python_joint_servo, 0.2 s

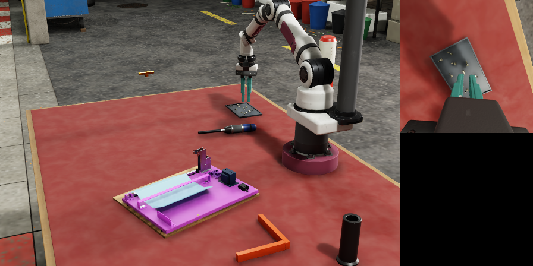R joints 92 56 70 -17 64 13, -17 -508 810, 0 1 -100, -84 54 0, 11. Camera 795 1218 1456, -31 -87 -38, -94 34 -2
arm.servo_j([1.603, 0.975, 1.228, -0.301, 1.115, 0.231])
arm.gripper.move(0.011)

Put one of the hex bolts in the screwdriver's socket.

arm.servo_j([1.612, 1.035, 1.123, -0.318, 1.159, 0.005])
